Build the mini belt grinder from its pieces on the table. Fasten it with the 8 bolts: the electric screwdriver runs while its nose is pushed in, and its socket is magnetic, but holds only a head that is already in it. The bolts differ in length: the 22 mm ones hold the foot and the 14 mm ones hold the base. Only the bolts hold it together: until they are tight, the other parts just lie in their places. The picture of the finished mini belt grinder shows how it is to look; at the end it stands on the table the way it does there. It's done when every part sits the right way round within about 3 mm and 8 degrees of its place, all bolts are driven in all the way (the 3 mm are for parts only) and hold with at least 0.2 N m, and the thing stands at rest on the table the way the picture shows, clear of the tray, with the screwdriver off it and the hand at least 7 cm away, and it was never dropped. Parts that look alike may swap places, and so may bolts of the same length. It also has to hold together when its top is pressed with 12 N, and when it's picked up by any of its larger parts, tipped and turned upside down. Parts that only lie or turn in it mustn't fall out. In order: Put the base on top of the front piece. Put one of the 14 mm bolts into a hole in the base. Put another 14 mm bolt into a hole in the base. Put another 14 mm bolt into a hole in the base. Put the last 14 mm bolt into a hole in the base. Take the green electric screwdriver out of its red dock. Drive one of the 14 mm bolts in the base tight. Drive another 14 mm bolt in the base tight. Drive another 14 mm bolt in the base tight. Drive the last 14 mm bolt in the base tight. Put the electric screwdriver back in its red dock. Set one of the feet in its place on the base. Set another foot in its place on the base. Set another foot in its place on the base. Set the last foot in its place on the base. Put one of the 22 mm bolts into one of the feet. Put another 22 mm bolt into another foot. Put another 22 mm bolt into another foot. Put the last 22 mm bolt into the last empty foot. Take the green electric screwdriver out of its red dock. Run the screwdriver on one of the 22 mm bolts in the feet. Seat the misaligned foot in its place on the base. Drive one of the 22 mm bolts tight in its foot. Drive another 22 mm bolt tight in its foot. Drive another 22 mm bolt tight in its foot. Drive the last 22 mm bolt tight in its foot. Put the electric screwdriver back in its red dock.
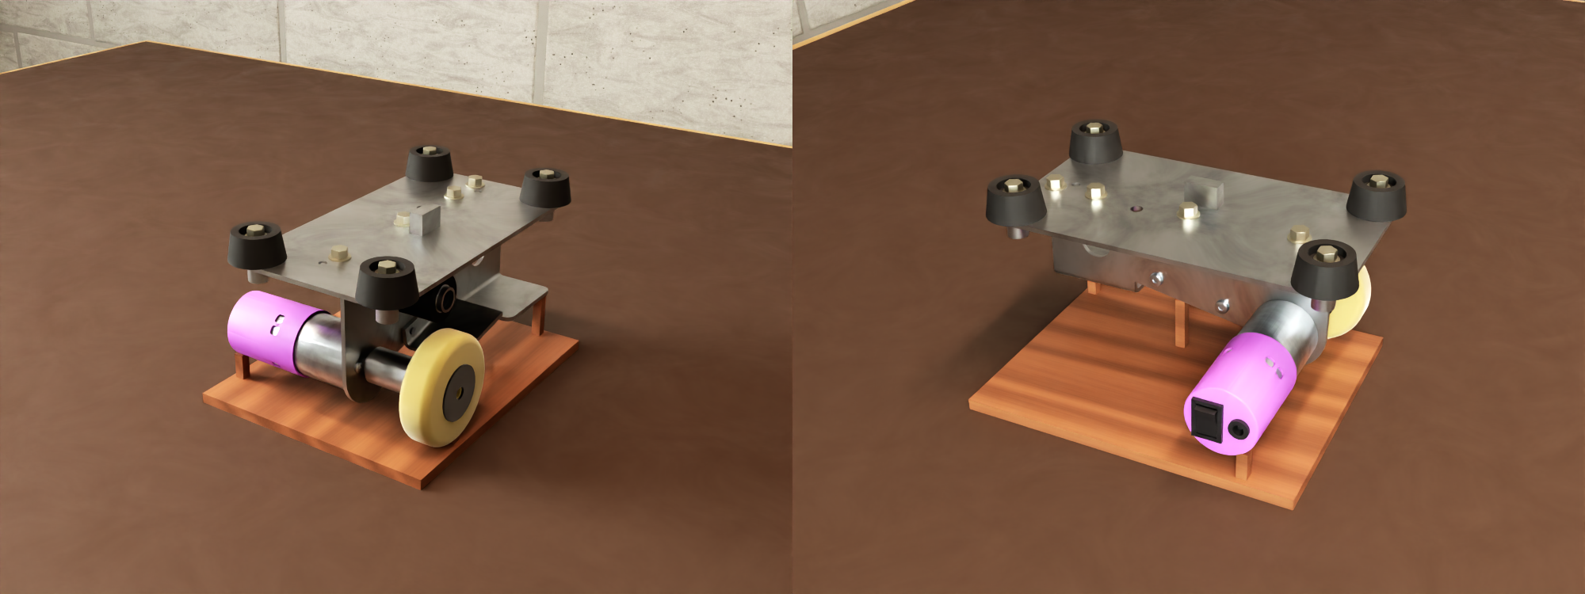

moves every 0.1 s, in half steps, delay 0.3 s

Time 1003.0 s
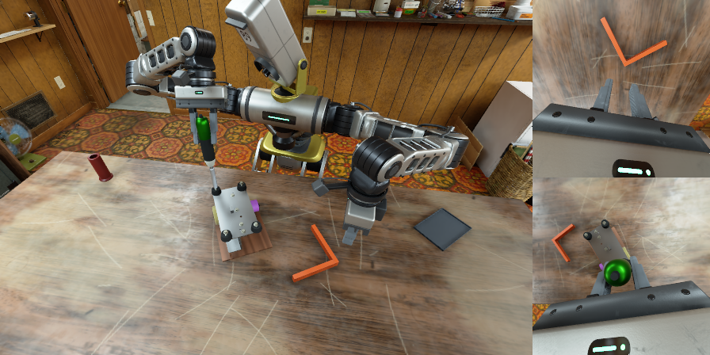C543 R463588376501590457400500498031e407570432 L548619332500600500532500595031e604587371

hold
hold
hold
hold
hold
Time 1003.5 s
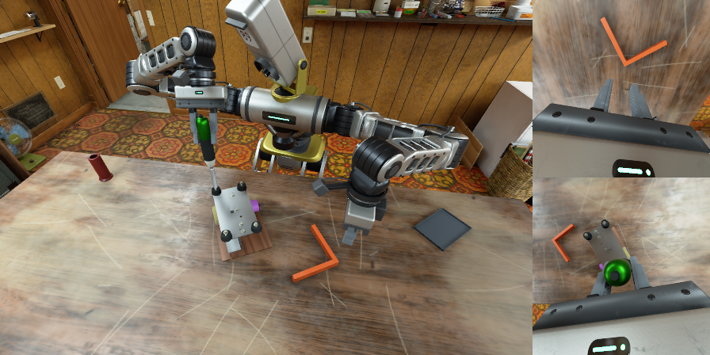C543 R463588376501590457400500498031e407570432 L548619332500600500532500595031e604587371

hold
hold
hold
hold
hold
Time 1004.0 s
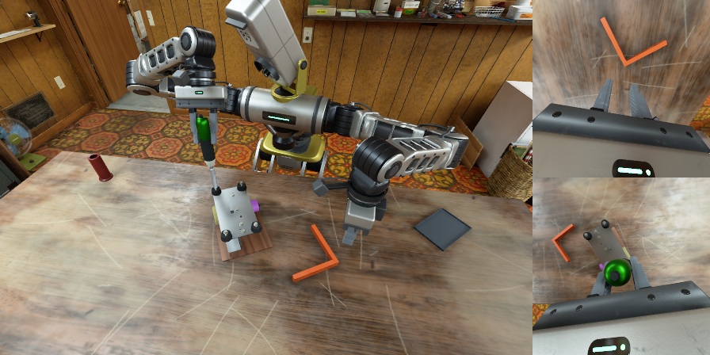C543 R463588376501590457400500498031e407570432 L548619332500600500532500595031e604587371

hold
hold
hold
hold
hold
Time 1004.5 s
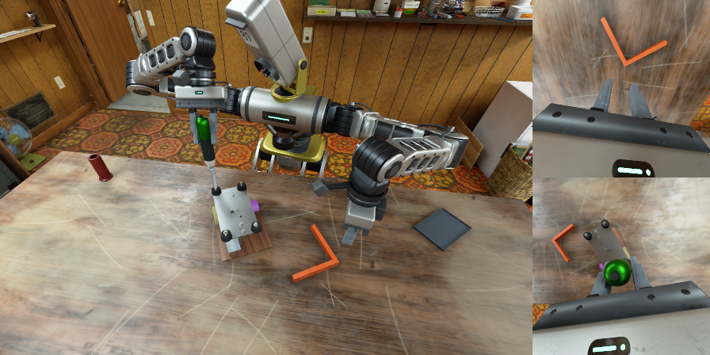C543 R463588376501590457400500498031e407570432 L548619332500600500532500595031e604587371

hold
hold
hold
hold
hold
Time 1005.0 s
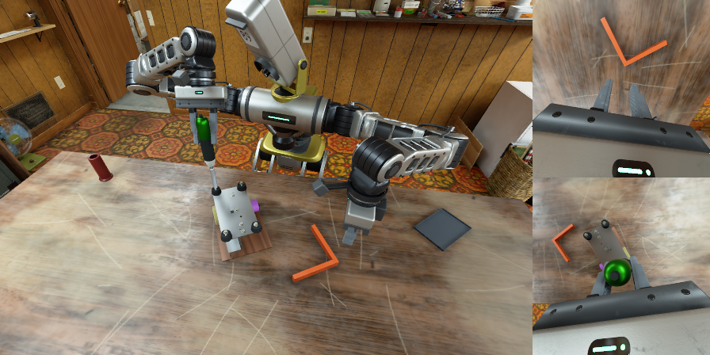C543 R463588376501590457400500498031e407570432 L548619332500600500532500595031e604587371

hold
hold
hold
hold
hold
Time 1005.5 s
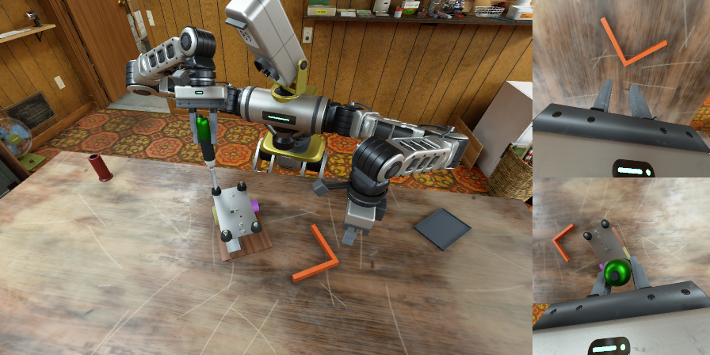C543 R463588376501590457400500498031e407570432 L548619332500600500532500595031e604587371

hold
hold
hold
hold
hold
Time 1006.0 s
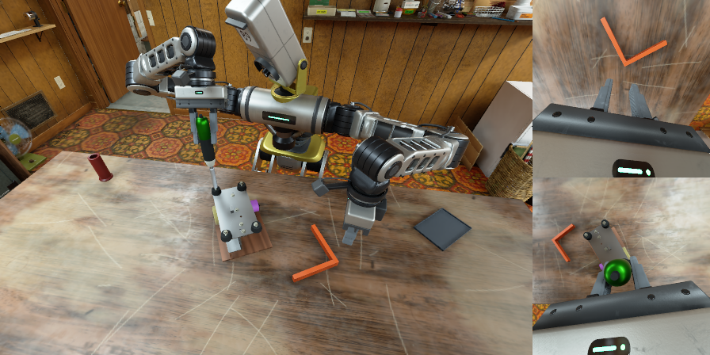C543 R463588376501590457400500498031e407570432 L548619332500600500532500595031e604587371

hold
hold
hold
hold
hold
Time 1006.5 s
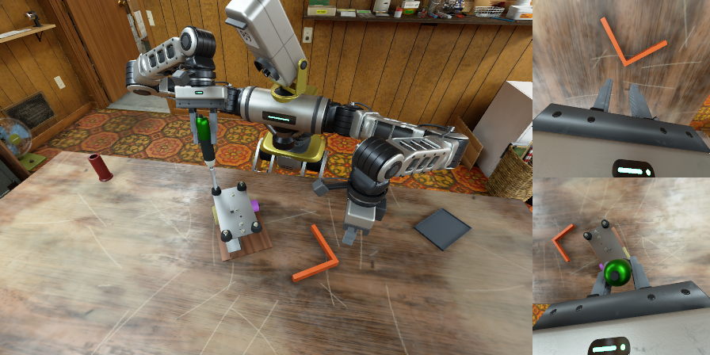C543 R463588376501590457400500498031e407570432 L548619332500600500532500595031e604587371

hold
hold
hold
hold
hold
hold
